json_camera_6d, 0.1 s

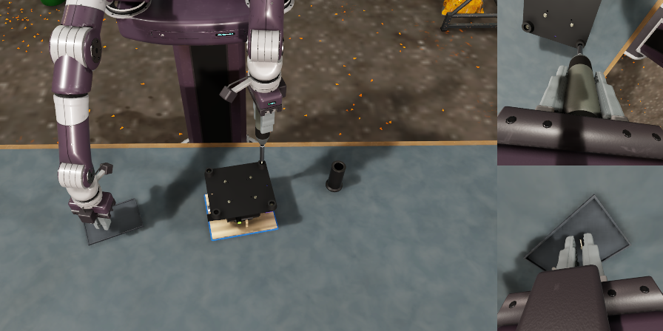R -383 151 1220, 1 59 81, -99 -11 9, 12. L 34 -104 1086, 1 58 81, -32 -77 56, 35. Base. Camera 1101, -1 -59 -81
{"right": {"position": [-0.383, 0.151, 1.220], "rotation": [-0.147, 0.799, -0.583, -0.989, -0.113, 0.094], "gripper": 0.012}, "left": {"position": [0.034, -0.104, 1.086], "rotation": [-0.948, 0.263, -0.179, -0.318, -0.768, 0.556], "gripper": 0.035}, "base": [0.000, 0.000, 0.000]}

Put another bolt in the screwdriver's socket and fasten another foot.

{"right": {"position": [-0.383, 0.150, 1.220], "rotation": [-0.147, 0.799, -0.583, -0.989, -0.113, 0.094], "gripper": 0.012}, "left": {"position": [0.034, -0.104, 1.088], "rotation": [-0.948, 0.263, -0.179, -0.318, -0.768, 0.556], "gripper": 0.026}, "base": [0.000, 0.000, 0.000]}
